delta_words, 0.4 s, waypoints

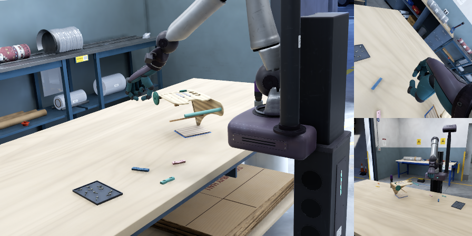R -155 389 1551, 0 100 0, -93 0 36, 2, tips 18 34 106, 18 60 108, 6 44 74, -10 40 65, -21 39 59. Base. Camera 622, -2 28 96, 100 6 0

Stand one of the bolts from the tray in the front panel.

R left 81 up 6 near 162 tipaway 0 open 1t500500499i500500500m500500500r500500500l500500500 B500500500
